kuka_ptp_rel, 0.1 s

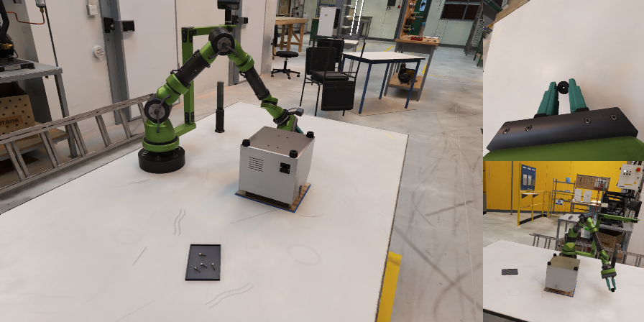R joints -33 39 17 106 -124 21 -36, 416 385 57, 58 39 -72, 21 -92 -33, 23. Camera 752 -830 563, -40 80 -45, 88 47 5

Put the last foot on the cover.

PTP_REL {A1 0.08, A2 -0.62, A3 1.10, A4 0.01, A5 4.04, A6 1.71, A7 2.80}
GRIP(17.1)
